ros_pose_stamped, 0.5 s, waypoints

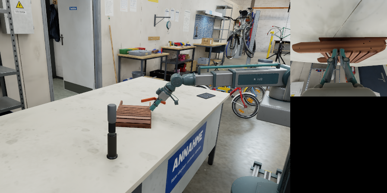R 710 373 65, 51 27 -82, -52 85 -5, 6. Base. Camera 84 1434 540, 51 -80 -31, -83 -55 4
pose: {position: {x: 0.7095, y: 0.3732, z: 0.0648}, orientation: {x: -0.264, y: 0.915, z: 0.061, w: 0.298}}
gripper: {position: 0.0061}
base: {forward: 0.0000, left: 0.0000, turn_left: 0.000}

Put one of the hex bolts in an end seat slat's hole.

pose: {position: {x: 0.7095, y: 0.3732, z: 0.0647}, orientation: {x: -0.264, y: 0.915, z: 0.061, w: 0.298}}
gripper: {position: 0.0211}
